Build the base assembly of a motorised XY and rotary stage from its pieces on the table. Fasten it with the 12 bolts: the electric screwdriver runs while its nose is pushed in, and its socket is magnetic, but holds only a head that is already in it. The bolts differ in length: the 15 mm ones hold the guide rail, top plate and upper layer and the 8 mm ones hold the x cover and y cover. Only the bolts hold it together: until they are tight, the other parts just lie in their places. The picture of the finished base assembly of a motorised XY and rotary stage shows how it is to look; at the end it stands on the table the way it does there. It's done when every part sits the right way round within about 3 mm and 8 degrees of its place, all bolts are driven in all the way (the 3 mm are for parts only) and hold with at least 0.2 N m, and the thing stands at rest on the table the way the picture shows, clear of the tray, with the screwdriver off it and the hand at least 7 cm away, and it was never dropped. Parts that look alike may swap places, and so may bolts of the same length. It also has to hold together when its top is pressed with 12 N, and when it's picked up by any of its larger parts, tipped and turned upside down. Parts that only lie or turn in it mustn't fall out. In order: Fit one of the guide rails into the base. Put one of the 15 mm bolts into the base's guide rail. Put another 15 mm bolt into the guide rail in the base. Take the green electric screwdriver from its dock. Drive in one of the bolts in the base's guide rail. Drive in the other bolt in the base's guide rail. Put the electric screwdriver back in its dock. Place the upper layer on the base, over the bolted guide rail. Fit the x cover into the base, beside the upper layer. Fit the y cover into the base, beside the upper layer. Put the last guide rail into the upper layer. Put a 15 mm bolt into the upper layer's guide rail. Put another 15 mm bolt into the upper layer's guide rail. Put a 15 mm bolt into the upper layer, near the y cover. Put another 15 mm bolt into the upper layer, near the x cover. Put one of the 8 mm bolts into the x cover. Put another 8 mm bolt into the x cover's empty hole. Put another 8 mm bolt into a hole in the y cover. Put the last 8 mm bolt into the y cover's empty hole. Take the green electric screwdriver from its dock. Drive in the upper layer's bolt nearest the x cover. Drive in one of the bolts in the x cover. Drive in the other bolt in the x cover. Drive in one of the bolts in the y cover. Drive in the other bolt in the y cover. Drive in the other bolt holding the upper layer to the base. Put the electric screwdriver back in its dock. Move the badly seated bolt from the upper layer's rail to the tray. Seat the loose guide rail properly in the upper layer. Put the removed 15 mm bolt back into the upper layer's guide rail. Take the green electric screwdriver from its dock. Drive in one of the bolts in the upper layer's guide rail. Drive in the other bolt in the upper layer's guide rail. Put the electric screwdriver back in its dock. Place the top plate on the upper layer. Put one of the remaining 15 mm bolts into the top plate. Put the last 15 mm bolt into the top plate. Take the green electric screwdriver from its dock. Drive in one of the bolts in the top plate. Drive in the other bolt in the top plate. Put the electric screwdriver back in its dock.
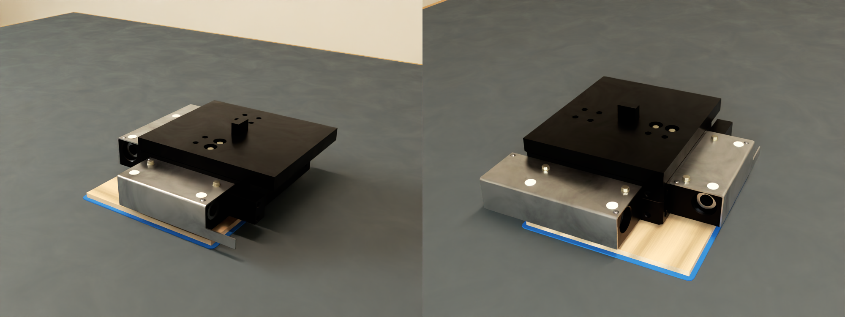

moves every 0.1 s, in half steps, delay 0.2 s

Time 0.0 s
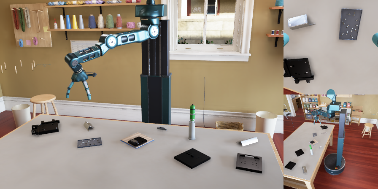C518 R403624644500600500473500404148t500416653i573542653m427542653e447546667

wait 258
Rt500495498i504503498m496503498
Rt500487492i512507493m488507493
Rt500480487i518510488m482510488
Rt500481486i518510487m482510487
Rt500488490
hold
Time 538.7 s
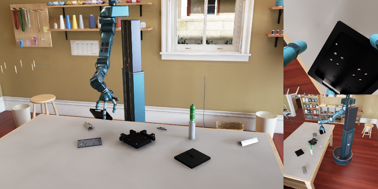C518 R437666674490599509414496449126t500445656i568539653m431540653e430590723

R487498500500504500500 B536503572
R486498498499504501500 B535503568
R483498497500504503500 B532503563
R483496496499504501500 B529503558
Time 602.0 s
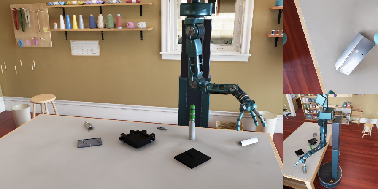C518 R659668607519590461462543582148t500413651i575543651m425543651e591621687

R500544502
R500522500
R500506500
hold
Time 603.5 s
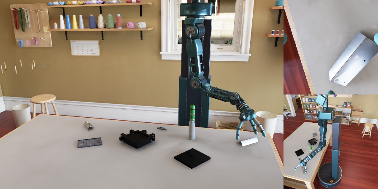C518 R660682607519590461462543582148t500413651i575543651m425543651e593621685

R500522498
R498516500
R498510500
hold
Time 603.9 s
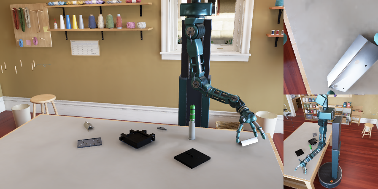C518 R660686605519590461462543582148t500413651i575543651m425543651e595620684

R500502500t500507501i497498501m504498501
Rt500512501i492495501m509495501
R500502500t500514501i490494501m510494501
Ri490494500
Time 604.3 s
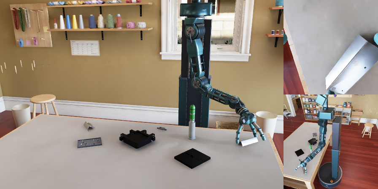C518 R660687606519590461462543582148t500415652i574543652m426543652e595620684

R500500500t500498501i497498502m503498502
Rt500498502i492496504m508495504
Rt500503502i488493505m513492505
hold
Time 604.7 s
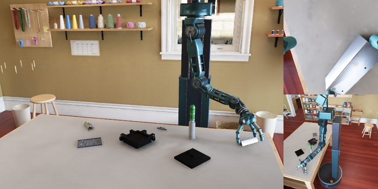C518 R660687606519590461462543582138t500427653i568539652m431540652e595620684

Rt500504501
Rm513493503
hold
hold
hold
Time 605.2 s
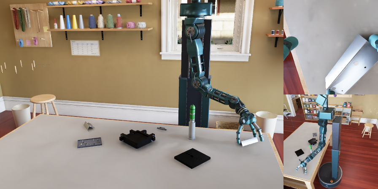C518 R660687606519590462462543582135t500430655i568539653m432539653e595620684

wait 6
R500500500502500502500
R502500498507500503500
R503500495511500504500
R504500491516500507500
R504500491523500512500
R506500489528500515500
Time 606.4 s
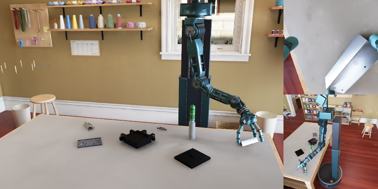C518 R660687605518592465461539584135t500430655i568539653m432539653e596620682

R506502489531500514500
R507502486533500513500
R507502486534500515500
R505498487532500516500
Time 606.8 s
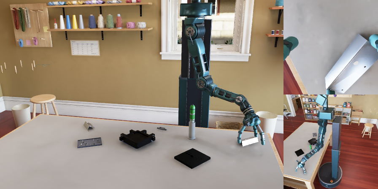C518 R661688604509598482459520589134t500430655i568539653m432539653e603618675

R504490489530500514500
R503474493525500511500
R503462495518500507500
R502462498509500504500
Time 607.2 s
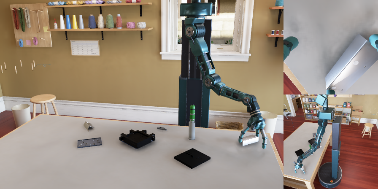C518 R662688602499600505458495591134t500430655i568539653m432539653e612612663

R500468500
R500480500
hold
hold
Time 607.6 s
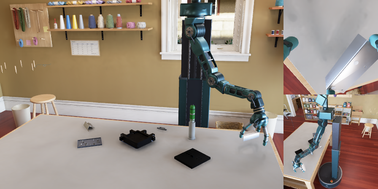C518 R662681602495599513458486590134t500430655i568539653m432539653e614609659

R500500500
hold
hold
hold
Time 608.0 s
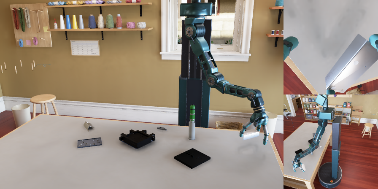C518 R662680602495599513458486590134t500430655i568539653m432539653e614609659

hold
hold
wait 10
R500494500
R500482500e500482500
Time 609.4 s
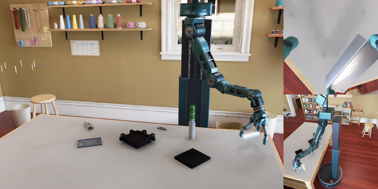C518 R662680602495599513458486590134t500430655i568539653m432539653e614610659

R500464500e500462500
R500448500e500446500
R498442500e500440500
R498442500e500438500
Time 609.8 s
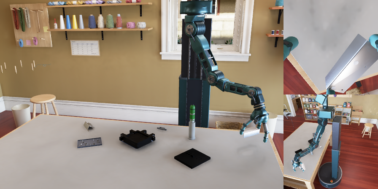C518 R662675602495599513458486590134t500430655i568539653m432539653e614606659

R500446500e500438500
R500458500e500446500
R500474500e500460500
hold
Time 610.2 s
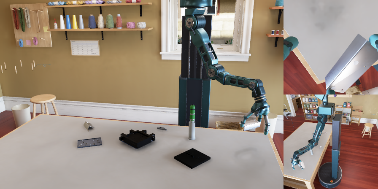C518 R662664602495599513458486590134t500430655i568539653m432539653e614596659

hold
hold
hold
hold
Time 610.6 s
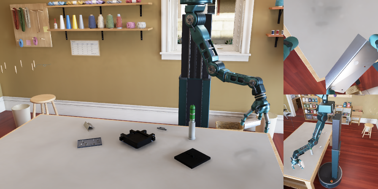C518 R662662602495599513458486590134t500430655i568539653m432539653e614591659

hold
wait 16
R496498501500504500500
R489494498500512500500
R483490497500520500500
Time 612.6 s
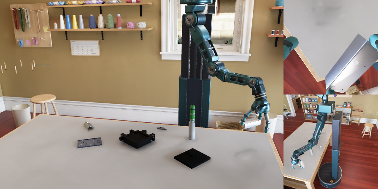C518 R662662602495599513458486590134t500430655i568539653m432539653e614591659

R477486497500526500500
R471486498500532500500
R467486497500536500500
R465484497500540500500
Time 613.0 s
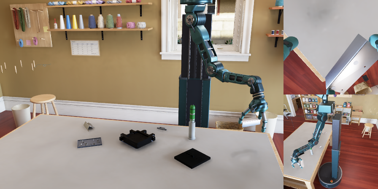C518 R658660601498599513472486595134t500430655i568539653m432539653e613592660

R463484498502540502500
R461486498502540502500
R460486496500538500500
R459486498500540500500
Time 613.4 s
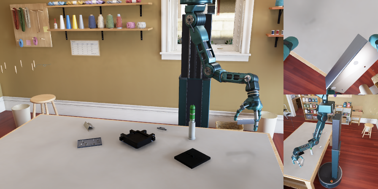C518 R651656600502599514500486599134t500430655i568539653m432539653e609594662

R459486498500540502500
R459486498500540502500
R459488498502538500500
R459490500502538500500
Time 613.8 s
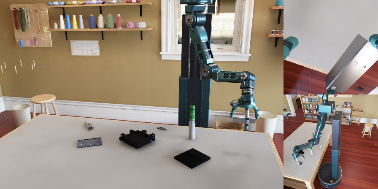C518 R643654600505599513528486595134t500430655i568539653m432539653e606595663

R457490501500538502500
R455488501500540502500
R453488502500540500500
R453490502502540500500
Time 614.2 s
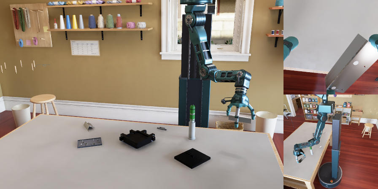C518 R634652600509599511553486584134t500430655i568539653m432539653e603596664

R453492502502538500500
R451492502500538502500
R450492504500540502500
R448492505500540500500
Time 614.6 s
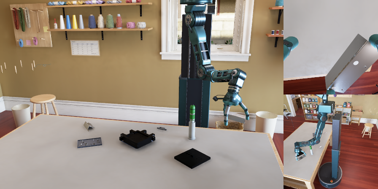C518 R624650600512599508574485566134t500430655i568539653m432539653e600597665

R446492505500538500500
R446494505502538500500
R444494506502540500500
R442496508500540500500
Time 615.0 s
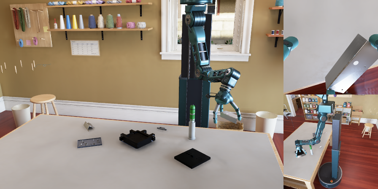C518 R614648601514599504589486543134t500430655i568539653m432539653e597598666

R440498508500540502500
R440498508500538502500
R440498508500538500500
R438500509500538500500
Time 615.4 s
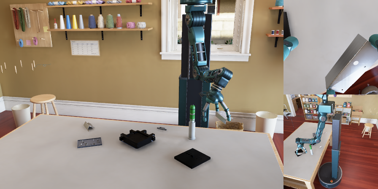C518 R602648602514599500598486515134t500430655i568539653m432539653e593599667

R437502509500540500500
R432502506498540500500
R427504503496538501500
R424504499494538501500
